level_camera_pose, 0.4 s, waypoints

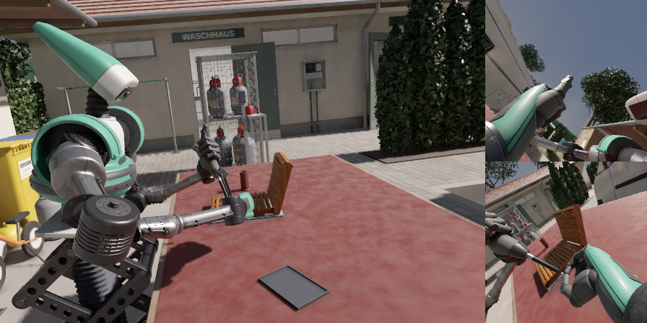R -78 364 993, -54 38 75, 81 0 59, 0, tips 18 41 106, 19 52 107, 7 45 62, -10 43 56, -22 42 51. L -169 171 1033, -44 -37 -82, -81 55 19, 0, tips 66 -95 79, 22 -44 77, 5 -39 75, -11 -36 73, -28 -42 75. Base. Camera 481, -2 22 97, 100 9 0
R480591498446538575581500559000t500500500i500500500m500500500r500500500l500500500 L458543508456463418419555519000t500500500i500500500m500500500r500500500l500500500 B500500500

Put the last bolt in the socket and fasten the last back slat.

R481590499467536588591485540000t502517490i504483487m500500501r501500500 L458542508457464417418555519000t499499499i500499497m500499495r500499495l500500499
